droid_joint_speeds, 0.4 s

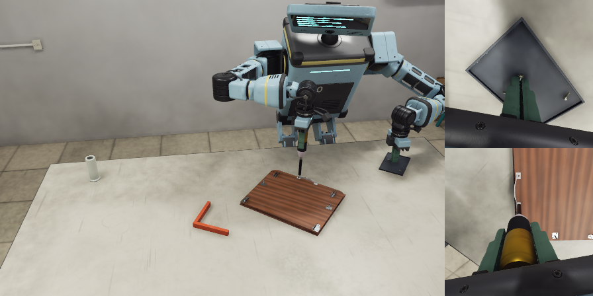R joints 122 43 -88 113 94 -93 8, 464 -180 183, 0 0 -100, 89 -46 0, 35. L joints 68 55 -58 128 -118 96 153, 375 250 15, 0 0 -100, 100 -1 0, 2. Torso joints 385. Base. Camera 1791 -573 995, -85 6 -52, 8 100 -3

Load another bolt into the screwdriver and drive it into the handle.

[0.05, -0.03, 0.05, -0.05, 0.07, -0.07, -0.02, 0.77, 0.00, 0.00, 0.00, 0.00, 0.00, 0.00, 0.00, 1.00, 0.000, 0.000, 0.000, 0.000]
